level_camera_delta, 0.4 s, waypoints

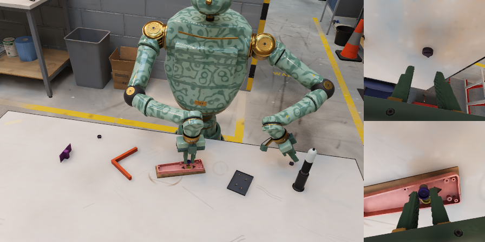R 74 935 947, -1 100 -1, 98 1 19, 19. L 533 927 990, 64 77 -2, 4 0 100, 35. Base. Camera 1739, 3 61 79, 100 -5 0

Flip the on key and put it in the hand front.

R500500500500500500496 L501509501500500500500 B500500500
